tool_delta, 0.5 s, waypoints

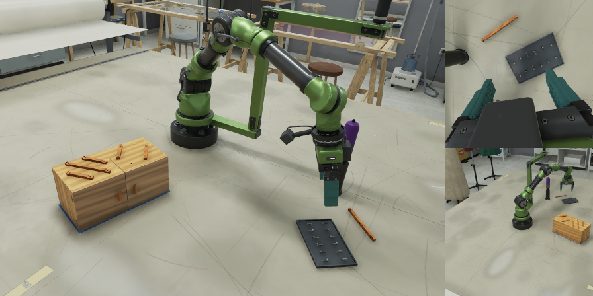R 276 457 626, 22 98 -3, -15 1 -99, 93. Camera 1348, 3 51 86, 100 -6 0

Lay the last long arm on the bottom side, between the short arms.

R536491528506504473500
